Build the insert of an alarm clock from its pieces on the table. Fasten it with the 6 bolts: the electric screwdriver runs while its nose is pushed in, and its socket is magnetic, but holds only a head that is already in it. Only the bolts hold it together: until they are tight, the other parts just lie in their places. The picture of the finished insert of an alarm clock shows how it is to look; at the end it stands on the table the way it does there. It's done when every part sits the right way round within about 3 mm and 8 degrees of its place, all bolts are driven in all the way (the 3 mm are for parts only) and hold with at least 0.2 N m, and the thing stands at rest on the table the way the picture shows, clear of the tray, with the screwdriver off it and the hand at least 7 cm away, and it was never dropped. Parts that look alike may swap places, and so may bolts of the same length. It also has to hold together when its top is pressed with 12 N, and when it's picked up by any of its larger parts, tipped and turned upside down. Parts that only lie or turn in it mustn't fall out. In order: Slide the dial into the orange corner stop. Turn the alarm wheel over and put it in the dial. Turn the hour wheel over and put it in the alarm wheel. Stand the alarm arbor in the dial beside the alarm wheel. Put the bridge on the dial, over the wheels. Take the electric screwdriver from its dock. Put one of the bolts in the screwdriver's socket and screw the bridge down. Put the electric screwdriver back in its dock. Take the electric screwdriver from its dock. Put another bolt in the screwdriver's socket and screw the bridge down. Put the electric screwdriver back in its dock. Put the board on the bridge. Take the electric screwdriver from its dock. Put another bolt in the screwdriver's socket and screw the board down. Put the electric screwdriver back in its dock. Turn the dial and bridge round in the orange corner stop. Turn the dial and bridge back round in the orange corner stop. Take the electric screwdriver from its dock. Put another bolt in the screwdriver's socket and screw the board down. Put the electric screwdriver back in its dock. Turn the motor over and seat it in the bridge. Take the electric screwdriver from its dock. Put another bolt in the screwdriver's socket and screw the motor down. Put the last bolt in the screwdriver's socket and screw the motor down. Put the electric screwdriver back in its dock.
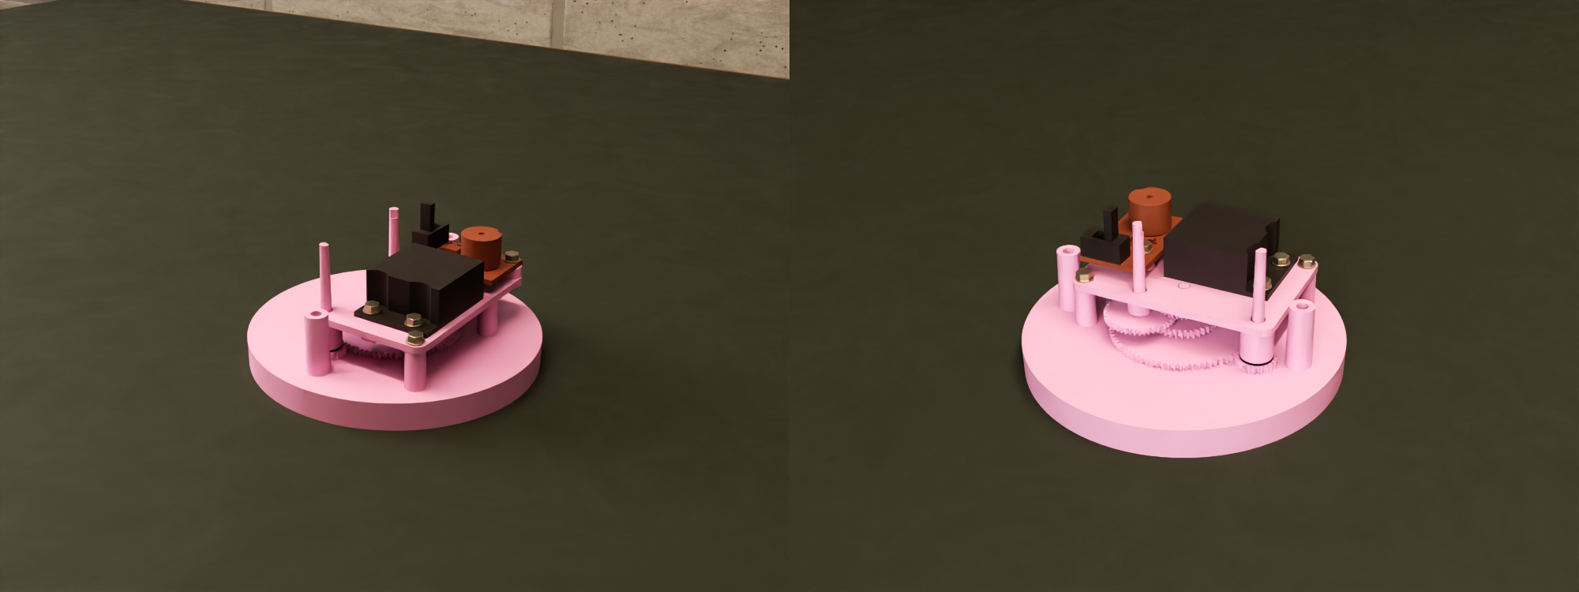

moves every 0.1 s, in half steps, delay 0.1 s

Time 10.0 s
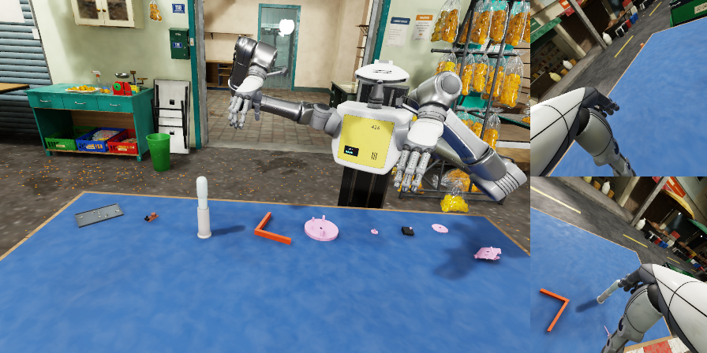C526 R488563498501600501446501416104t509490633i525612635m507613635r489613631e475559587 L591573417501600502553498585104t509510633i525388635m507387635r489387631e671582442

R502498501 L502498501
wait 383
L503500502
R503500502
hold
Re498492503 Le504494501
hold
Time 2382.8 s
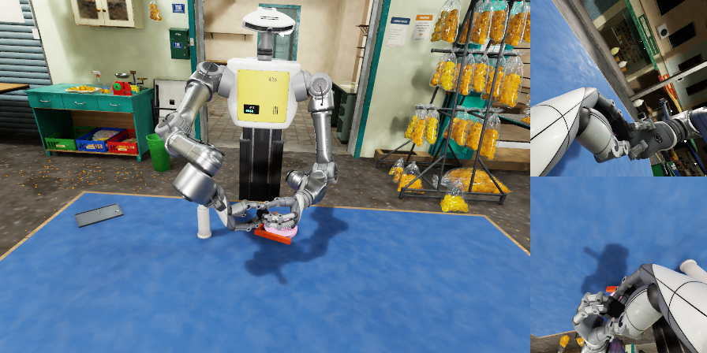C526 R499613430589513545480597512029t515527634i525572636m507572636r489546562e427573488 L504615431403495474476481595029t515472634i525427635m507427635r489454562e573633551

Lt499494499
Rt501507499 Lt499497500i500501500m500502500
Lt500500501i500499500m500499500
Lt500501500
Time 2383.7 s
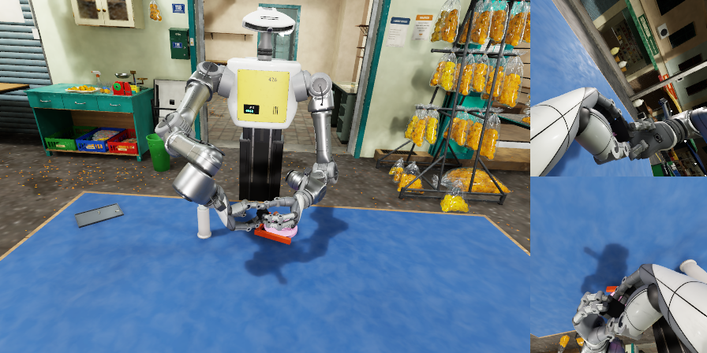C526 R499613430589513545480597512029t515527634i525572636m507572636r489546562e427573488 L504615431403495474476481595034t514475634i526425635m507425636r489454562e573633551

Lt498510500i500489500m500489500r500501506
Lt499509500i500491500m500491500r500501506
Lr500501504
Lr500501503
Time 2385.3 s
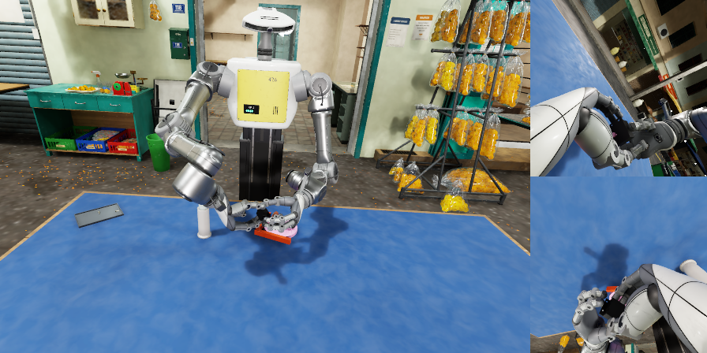C526 R499613430589513545480597512029t515527634i525572636m507572636r489546562e427573488 L505615431403495474476481595060t512487634i526411636m507412636r489457571e573633552

L526500511e535492502
L534500511
L530500509
L520498507
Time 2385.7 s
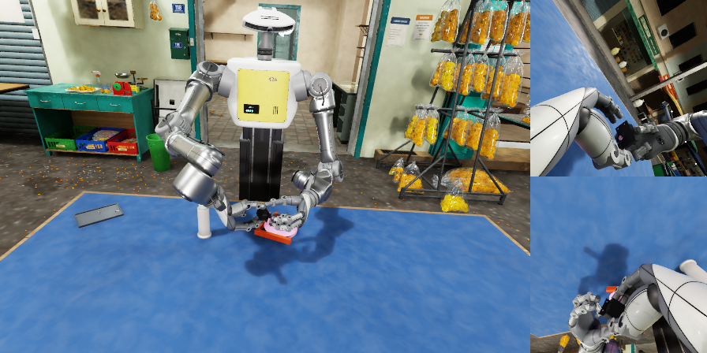C526 R499613430589513545480597512029t515527634i525572636m507572636r489546562e427572488 L511615433403495474476481595060t512487634i526411636m507412636r489457571e579632553

L511498505
hold
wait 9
Rt501508498
hold
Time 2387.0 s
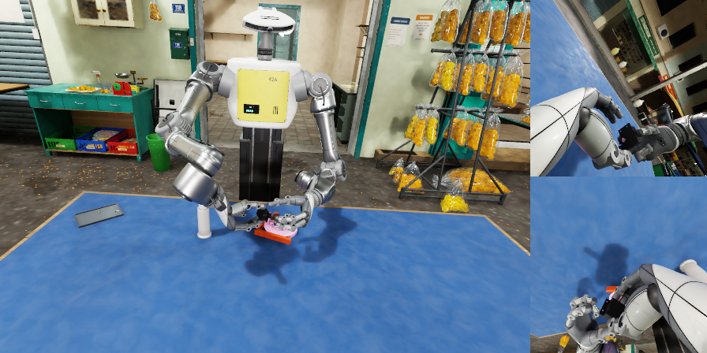C526 R499613430589513545480597512029t515527634i525572636m507572636r489546562e427572488 L513615433403495474476481595060t512487634i526411636m507412636r489457571e582631554

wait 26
Rt502507499
hold
hold
Rm499497499
hold
hold
hold
hold
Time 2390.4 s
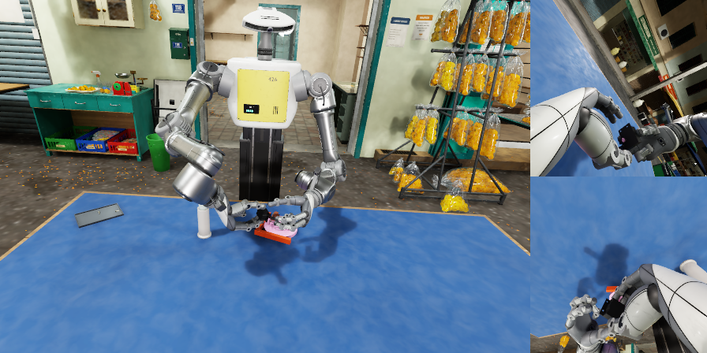C526 R499613430589513545480597512029t515527634i525572636m506572636r489546562e427572488 L513615433403495474476481595060t512487634i526411636m507412636r489457571e582631554

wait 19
Ri500495498
hold
hold
Ri499496499
hold
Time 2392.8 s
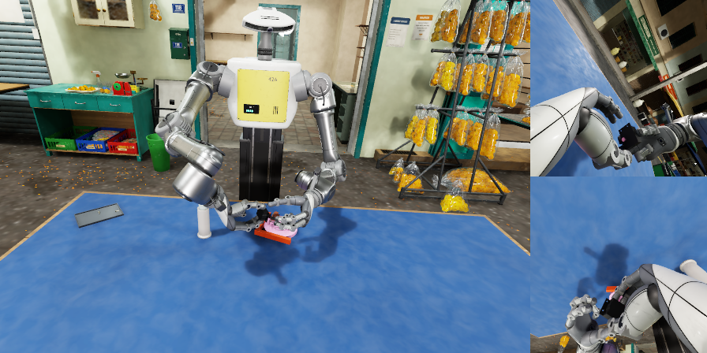C526 R499613430589513545480597512029t515527634i526572635m506572636r489546562e427572488 L513615433403495474476481595060t512487634i526411636m507412636r489457571e582631554

hold
Rt501508499
Rt501508499
Rt501508499
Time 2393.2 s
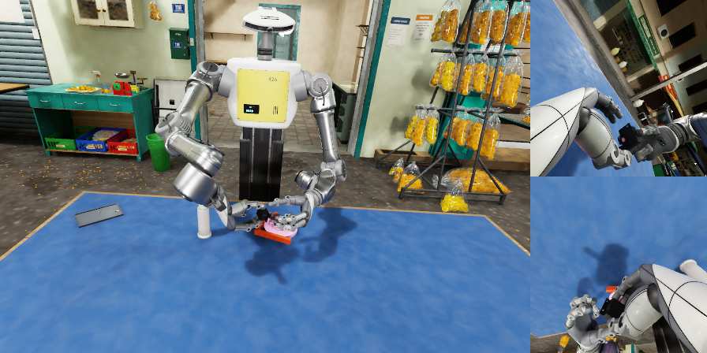C526 R499613430589513545480597512029t515527634i525572635m506572636r489546562e427572488 L513615433403495474476481595060t512487634i526411636m507412636r489457571e582631554

Rt501507498
Rt501507498
Rt501507498
Rt500508499
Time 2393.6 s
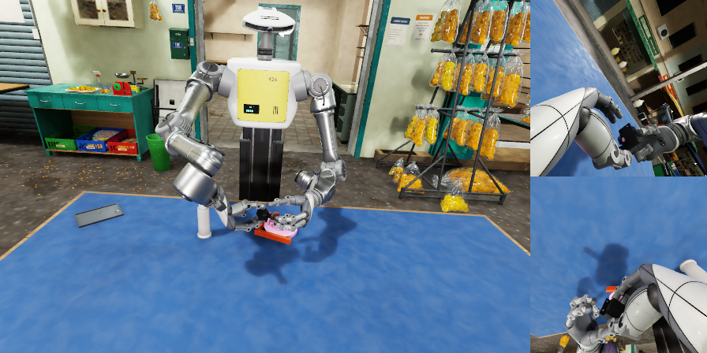C526 R499613430589513545480597512029t515527634i525572635m506572636r489546562e427572488 L513615433403495474476481595060t512487634i526411636m507412636r489457571e582631554

Rt500508499
Rt500508499
Rt500507498
Rt500507498
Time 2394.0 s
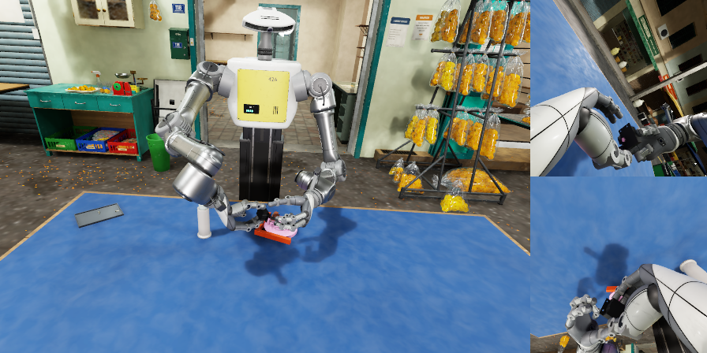C526 R499613430589513545480597512029t515527634i525572635m506572636r489546562e427572488 L513615433403495474476481595060t512487634i526411636m507412636r489457571e582631554

Rt500507498m501497499
Rt500508499
Rt500508499
Rt500508499
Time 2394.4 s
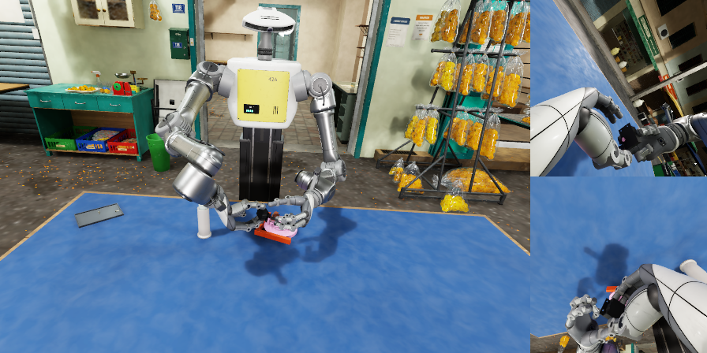C526 R499613430589513545480597512029t515527634i525572635m507572636r489546562e427572488 L513615433403495474476481595060t512487634i526411636m507412636r489457571e582631554

Rt500507499
Rt500507498
Rt500508498
Rt500508498
Rt500507499
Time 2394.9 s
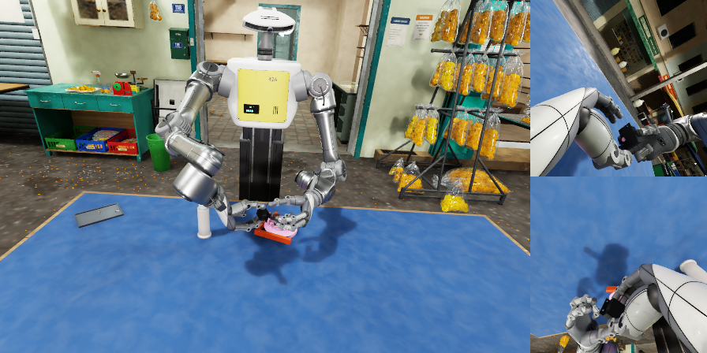C526 R499613430589513545480597512029t515527634i525572635m507572636r489546562e427572488 L513615433403495474476481595060t512487634i526411636m507412636r489457571e582631554

Rt500507499 L499498502498502499500
Rt500507499i500496499m499497499 L500500503494504498500
R501496506499498502500t500508499 L502502504491508496500
R504494508495496504500t500508498 L505504503484512491500
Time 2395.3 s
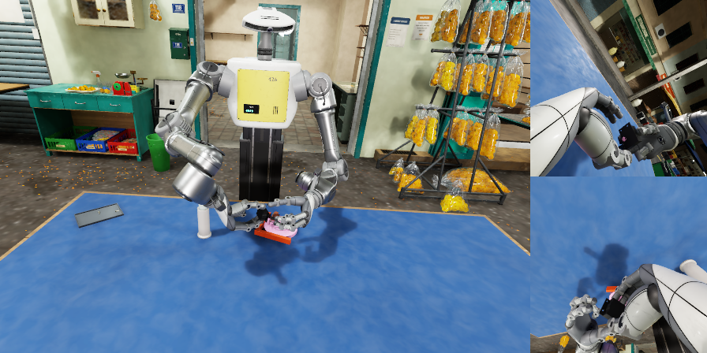C526 R499613430589513545480597512029t515527634i526572635m507572636r489546562e427572488 L513615434403495477478484596060t512487634i526411636m507412636r489457571e584631553

R506492512489494505500t500508498 L509508504476516488500
R510486521483490510500t500508498 L509510504473520486500
R514480529478486514500t500507499 L510512507473520486500
R518478534476484517500t500507499 L511512508471520485500
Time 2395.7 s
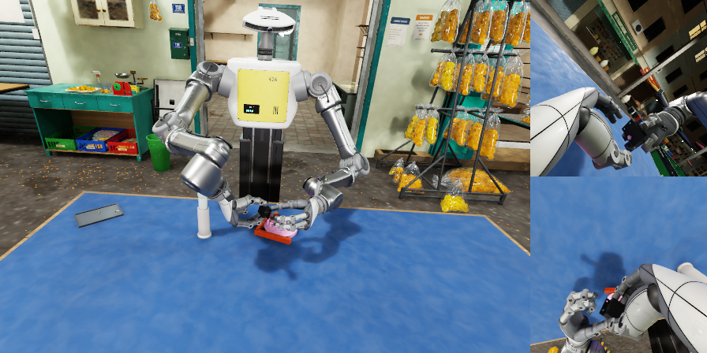C526 R501612433585523548474596501029t515527634i526572635m506572636r489546562e424573489 L514617434401501489489503599060t512487634i526411636m507412636r489457571e602620545

R518482537474482516500t500507499 L513512506473522483500
R520488538474482516500t500508498 L512510504473522483500
R518498537473482518500t500508498 L512510504471522485500
R521504537473482518500t500508498 L508510506471522485500
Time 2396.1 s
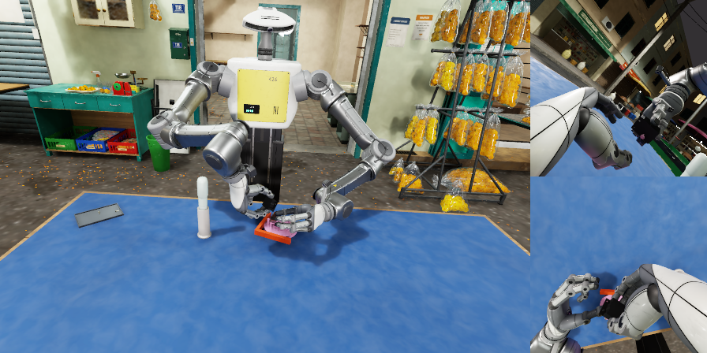C526 R505610441574543552463590478029t515527634i526572635m506572636r489546562e420572489 L517621436401512503506524597060t512487634i526411636m507412636r489457571e617598528

R521508539473482518500t500507499 L507510507473522483500
R521508539473482518500t500507499 L507510507473522483500
R521506539473480518500t500507499 L508508506471522485500
R520508538474480516500t500508499 L505508506473522486500
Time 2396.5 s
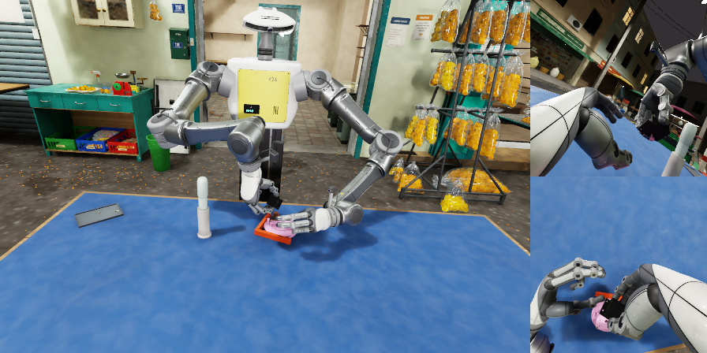C526 R509613448559563550456577455029t515527634i526572635m506572636r489546562e419571489 L519623437404525514524542587060t512487634i526411636m507412636r489457571e618587518

R520510538473482518500t500508498 L505508506474522484500
R520510538473482518500t500508498 L505508506473522483500
R520510538473482518500t500507498 L507506507471522485500
R520510538473482518500t500507499 L507508507471520485500
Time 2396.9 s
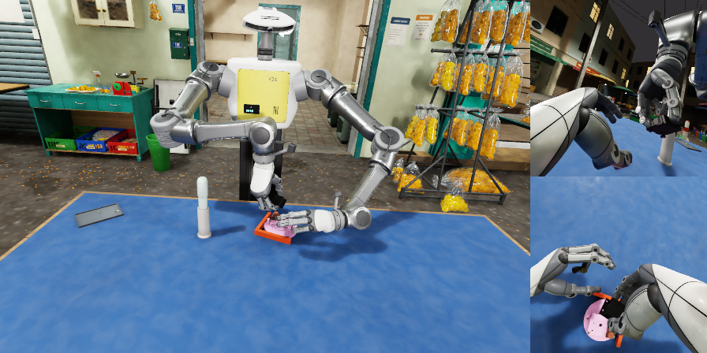C526 R513616456543580542455560434029t515527634i526572635m506572636r489546562e422570488 L520626438411540523543555572060t512487634i526411636m507412636r489457571e616581511

R521510539473482518500t500507499 L507508507471520485500
R522512542473482518500t500507499 L506510509471522485500
R521518544473482518500t500508499 L504508508473522486500
R519526543473482518500t500508499e535500495 L504510508474522484500
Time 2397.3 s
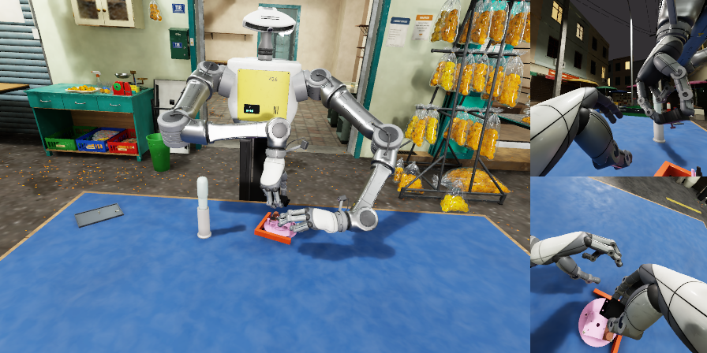C526 R518619464526592529458538418029t515527634i526572635m506572636r489546562e427569487 L523629440420554525559563551060t512487634i526411636m507412636r489457571e613578507

R517532541473482518500t500508498 L504510508473520483500
R519534540473484518500t500508498 L504508508471520485500
R517536539474484516500t500507498 L505508511471522485500
R513536534479486512500t500507499 L503508510471522485500
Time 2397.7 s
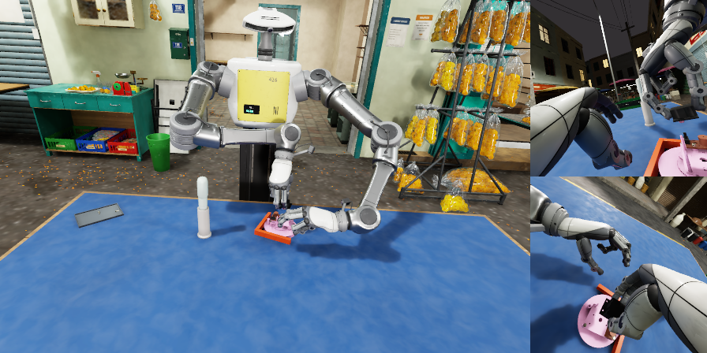C526 R521627472511599512466515407029t515527634i526572635m506572636r489546562e435570487 L524632442431568524572564528060t512487634i526411636m507412636r489457571e610575503

R509534526486490510500t500507499 L504508508473520483500
R502528514492496504500t500508499 L506510509474520484500
R499520504497498500500t500508498e506504502 L505508511473522486500
Rt500508498 L504510512473522486500
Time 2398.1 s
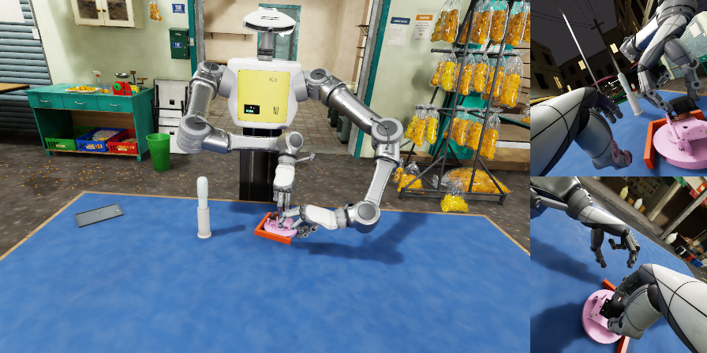C526 R523634475504600503471504404029t515527634i526572635m506572636r489546562e441574488 L526635443442580519581558503060t512487634i526411636m507412636r489457571e609571500

R499500502500500500500t500508498 L503508510476518486500
Rt500507499 L503506507481514489500
Rt500507499 L501502506486510492500
Rt500507499
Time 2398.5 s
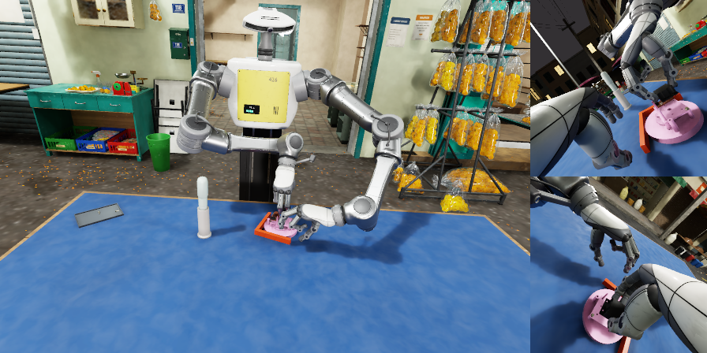C526 R523635475504600503471504404029t515527634i526572635m506572636r489546562e441573488 L527637445452587511585550484060t512487634i526411636m507412636r489457571e608567499

Rt500508498 L498500503
Rt500508498 L498500503
Rt500508498
Rt500507499
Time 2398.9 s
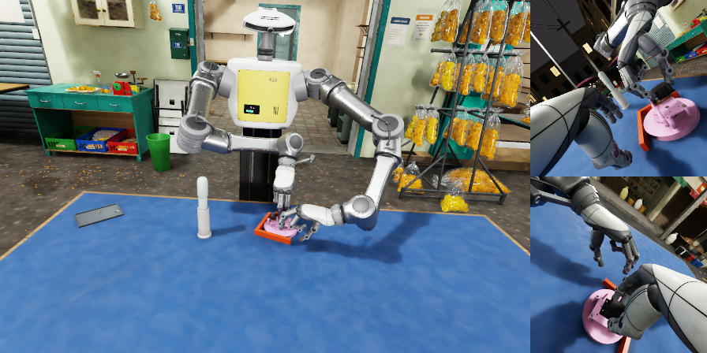C526 R523635475504600503471504404029t515527634i526572635m506572636r489546562e441573488 L527638445453587510586549482060t512487634i526411636m507412636r489457571e608567498

Rt500507499
Rt500507499
Rt500508498
Rt500508498i499496499
Rt500508498
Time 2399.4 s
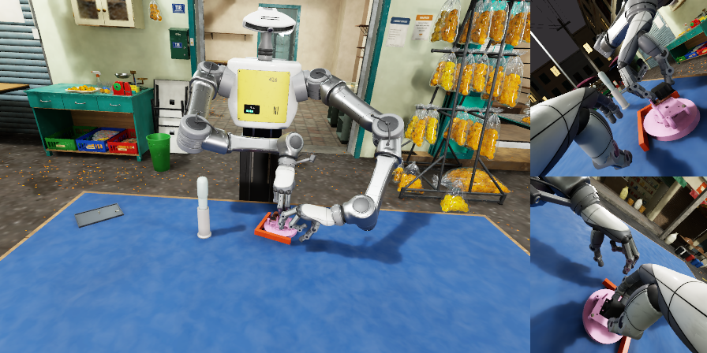C526 R523635475504600503471504404029t515527634i526572635m506572636r489546562e441573488 L527638445453587510586549482060t512487634i526411636m507412636r489457571e608567498

Rt500507499
Rt500507499
Rt500507499m501496499
Rt500508499
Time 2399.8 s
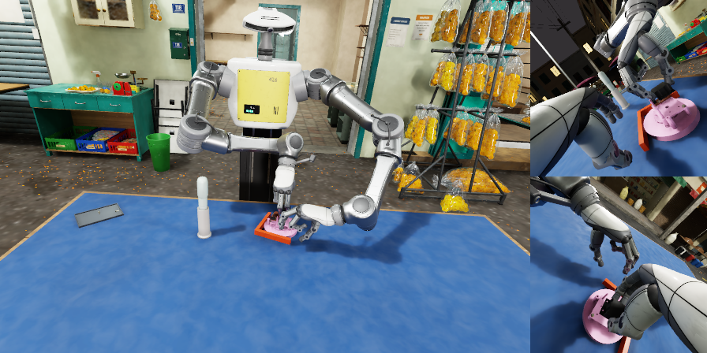C526 R523635475504600503471504404029t515527634i525572635m506572636r489546562e441573488 L527638445453587510586549482060t512487634i526411636m507412636r489457571e608567498

Rt500508498
Rt500508498
Rt500508498
Rt500507499
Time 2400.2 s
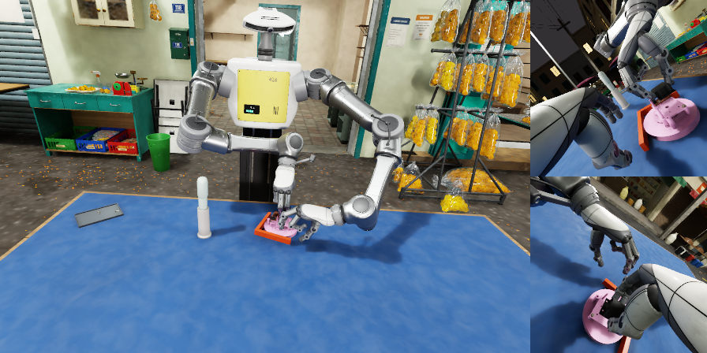C526 R523635475504600503471504404029t515527634i525572635m508572636r489546562e441573488 L527638445453587510586549482060t512487634i526411636m507412636r489457571e608567498

Rt500507499
Rt500508499
Rt501508498
Rt501508498
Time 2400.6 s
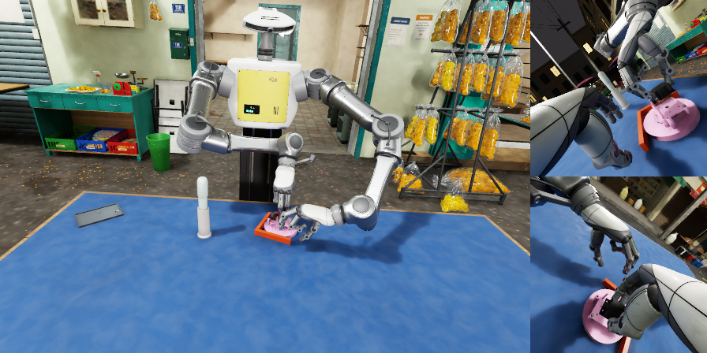C526 R523635475504600503471504404029t515527634i525572635m508572636r489546562e441573488 L527638445453587510586549482060t512487634i526411636m507412636r489457571e608567498

Rt501508498
Rt501507499
Rt501507499
hold
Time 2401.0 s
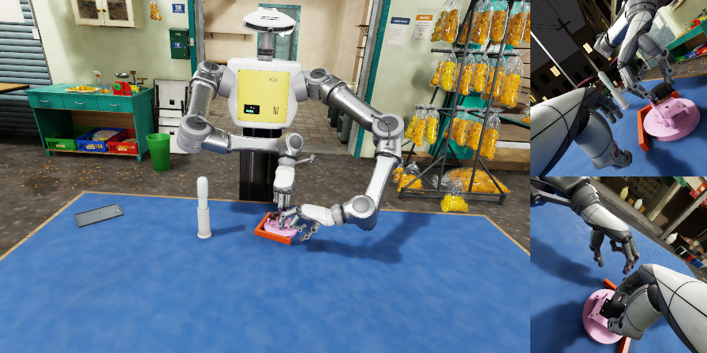C526 R523635475504600503471504404029t515527634i525572635m508572636r489546562e441573488 L527638445453587510586549482060t512487634i526411636m507412636r489457571e608567498

Rt501508498
Rt501508498
hold
hold
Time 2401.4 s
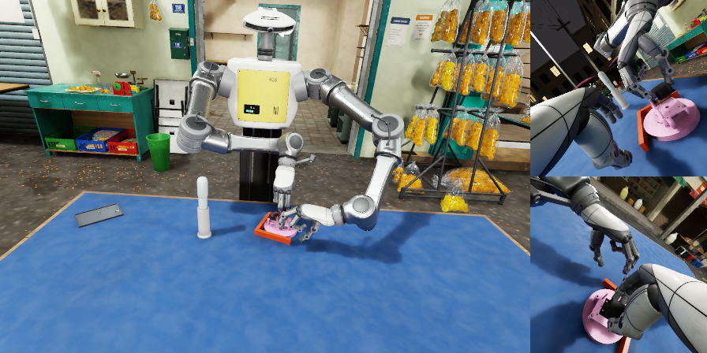C526 R523635475504600503471504404029t515527634i525572635m508572636r489546562e441573488 L527638445453587510586549482060t512487634i526411636m507412636r489457571e608567498

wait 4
Ri500497500
hold
Rm499496498
Ri499496499
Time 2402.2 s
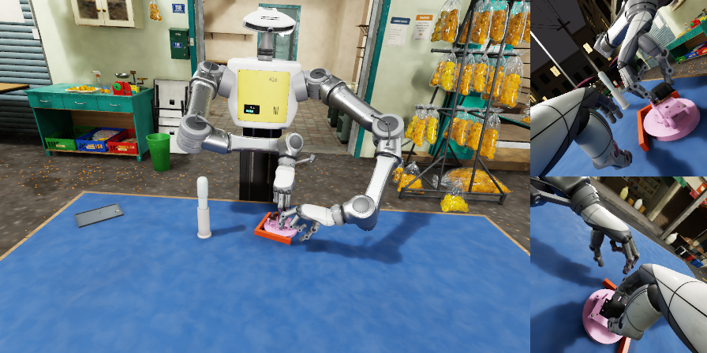C526 R523635475504600503471504404029t515527634i526572636m508572636r489546562e441573488 L527638445453587510586549482060t512487634i526411636m507412636r489457571e608567498

hold
Rt501507499
hold
hold
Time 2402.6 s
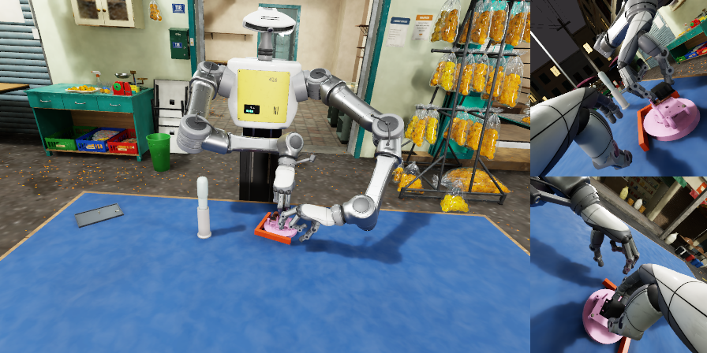C526 R523635475504600503471504404029t515527634i525572636m507572635r489546562e441573488 L527638445453587510586549482060t512487634i526411636m507412636r489457571e608567498

Rt501508499
hold
hold
R497504500499500502500
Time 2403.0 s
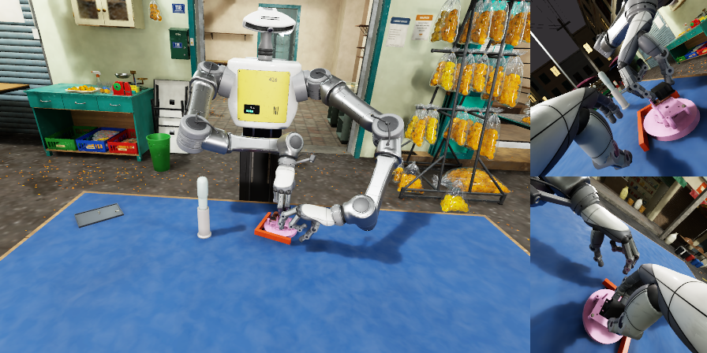C526 R523635475504600503471504404029t515527634i525572636m507572635r489546562e441573488 L527638445453587510586549482060t512487634i526411636m507412636r489457571e608567498

R496514499500500503500
R496522499502500504500
R498522499501500506500
R498516499
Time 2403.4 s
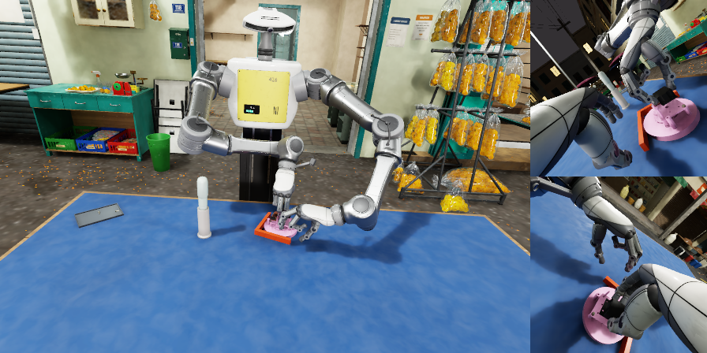C526 R522638475502600504471504404029t515527634i525572636m507572635r489546562e442575488 L527638445453587510586549482060t512487634i526411636m507412636r489457571e608567498

R499506502
Rm500497499
hold
hold
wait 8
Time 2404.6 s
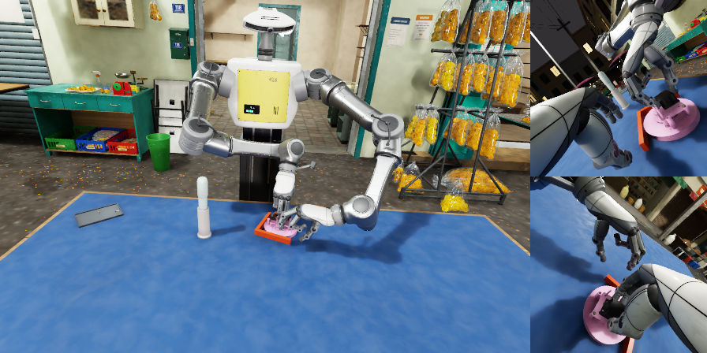C526 R523640474501600503471503404029t515527634i525572636m507572635r489546562e443576489 L527638445453587510586549482060t512487634i526411636m507412636r489457571e608567498

Rt501508498
hold
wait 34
Rt501508498
Rt501508498
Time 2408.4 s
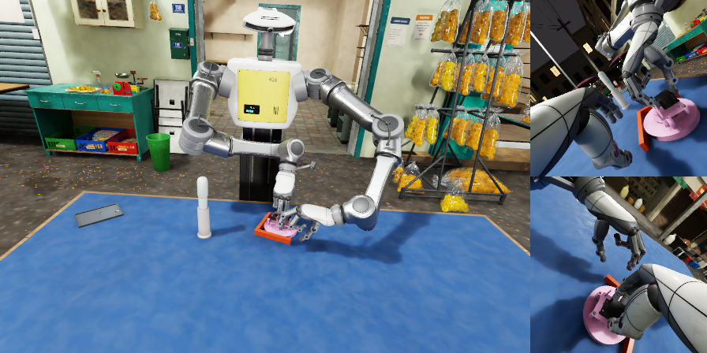C526 R523640474501600503471503404029t515527634i525572636m507572635r489546562e443576489 L527638445453587510586549482060t512487634i526411636m507412636r489457571e608567498

Rt501508499
Rt501508499
Rt501508499
Rt501508498
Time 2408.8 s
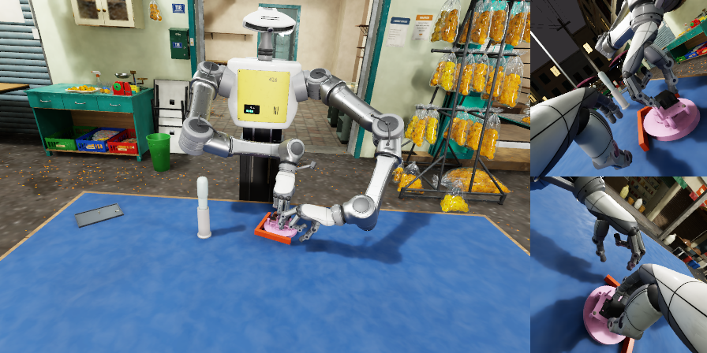C526 R523640474501600503471503404029t515527634i525572636m507572635r489546562e443576489 L527638445453587510586549482060t512487634i526411636m507412636r489457571e608567498

Rt501508498
Rt501508498
Rt501508499m500497500
Rt500508499
Rt500508498
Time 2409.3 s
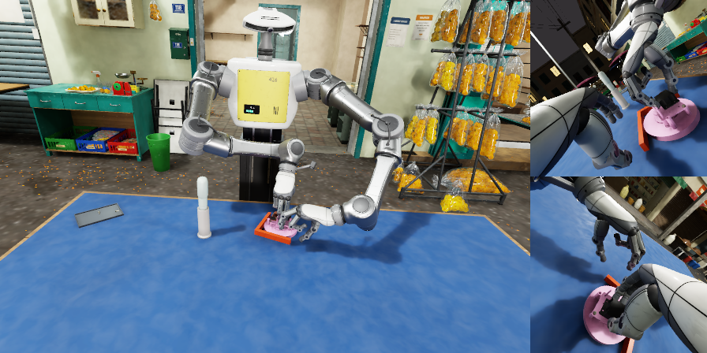C526 R523640474501600503471503404029t515527634i525572636m507573635r489546562e443576489 L527638445453587510586549482060t512487634i526411636m507412636r489457571e608567498

Rt501508498
Rt500508498
Rt500507499
Rt500507499
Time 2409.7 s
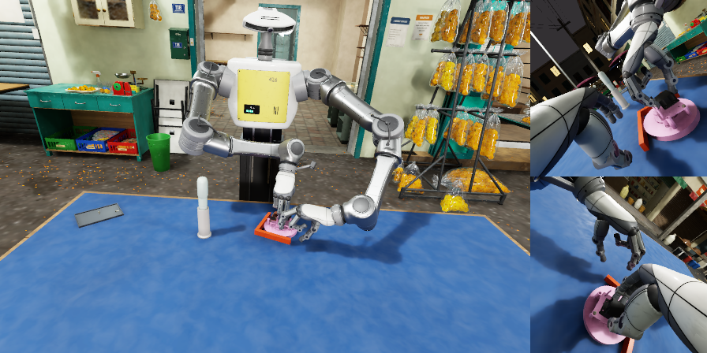C526 R523640474501600503471503404029t515527634i525572636m507573636r489546562e443576489 L527638445453587510586549482060t512487634i526411636m507412636r489457571e608567498

Rm500496498
Rt501508498
Rt501508498
Rt501508498
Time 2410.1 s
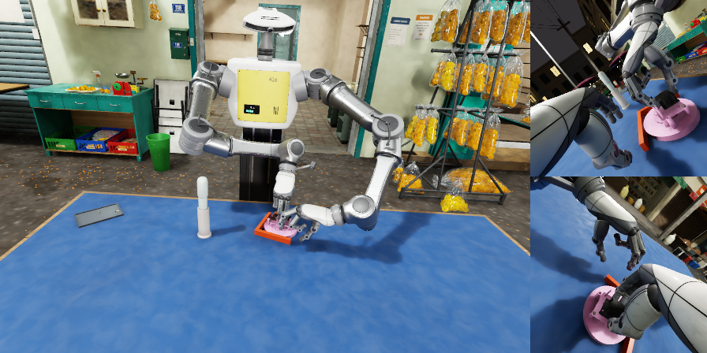C526 R523640474501600503471503404029t515527634i525572636m507572635r489546562e443576489 L527638445453587510586549482060t512487634i526411636m507412636r489457571e608567498

Rt500507499
Rt500507499
Rt500507499
Rt501508498
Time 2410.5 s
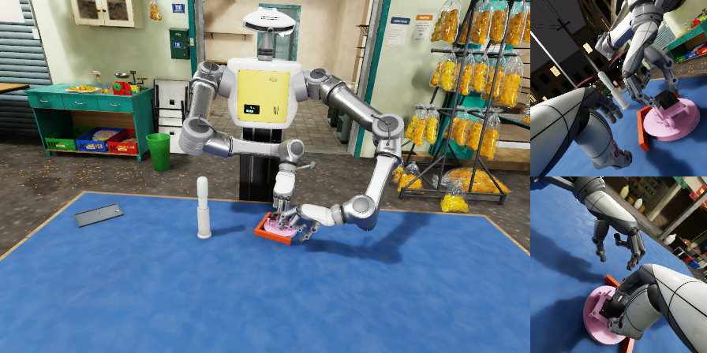C526 R523640474501600503471503404029t515527634i525572636m507572635r489546562e443576489 L527638445453587510586549482060t512487634i526411636m507412636r489457571e608567498

Rt501508498
Rt501508498
Rt500508499
Rt500507499
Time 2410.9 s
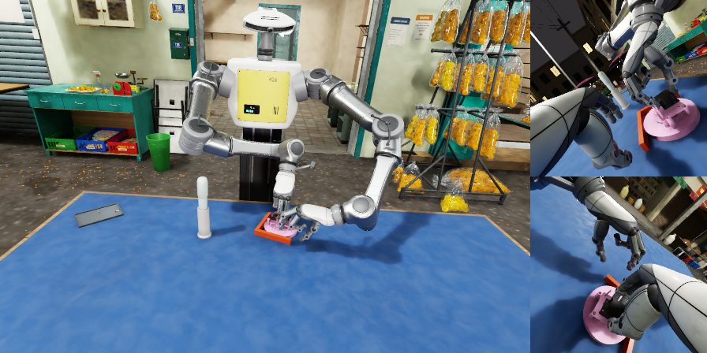C526 R523640474501600503471503404029t515527634i525572636m507572635r489546562e443576489 L527638445453587510586549482060t512487634i526411636m507412636r489457571e608567498

Rt501508499
Rt501508498
Rt501508498
Rt501508498
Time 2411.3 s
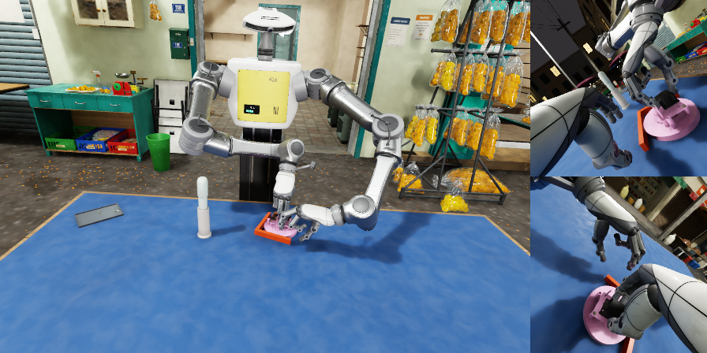C526 R523640474501600503471503404029t515527634i525572636m507572635r489546562e443576489 L527638445453587510586549482060t512487634i526411636m507412636r489457571e608567498

Rt501507498i500496499
Rt501507499
Rt501508499
Rt501508499
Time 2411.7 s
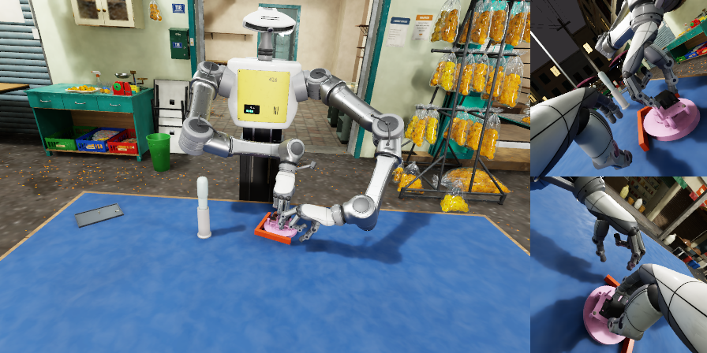C526 R523640474501600503471503404029t515527634i526572636m507572635r489546562e443576489 L527638445453587510586549482060t512487634i526411636m507412636r489457571e608567498

Rt501508498
Rt501508498
Rt501508498
hold
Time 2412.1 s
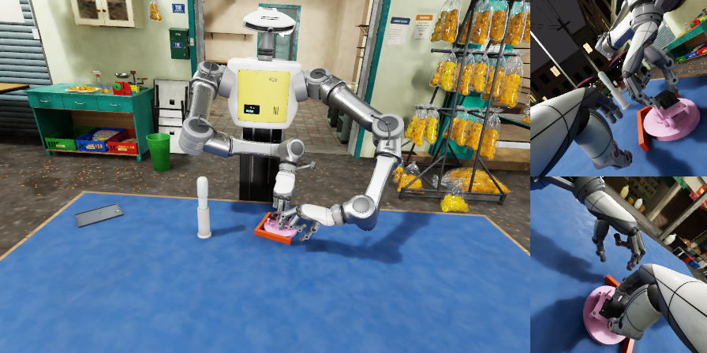C526 R523640474501600503471503404029t515527634i526572636m507572635r489546562e443576489 L527638445453587510586549482060t512487634i526411636m507412636r489457571e608567498

Rt501508499
Rt501508499
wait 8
Rm499497499
hold
hold
hold
